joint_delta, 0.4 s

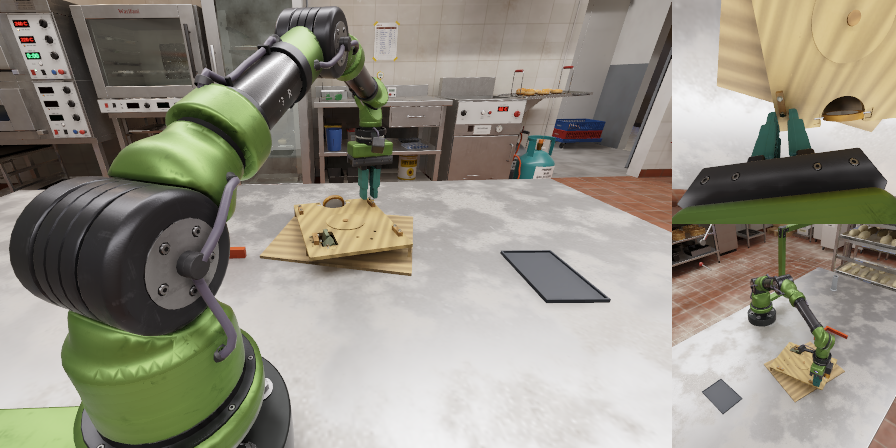R joints 23 59 3 49 -27 85 -59, 541 -222 59, 0 0 -100, -23 97 0, 16. Camera -174 -122 314, 90 -2 -43, -3 -100 -1

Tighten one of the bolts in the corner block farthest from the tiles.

R525496562511446497158497
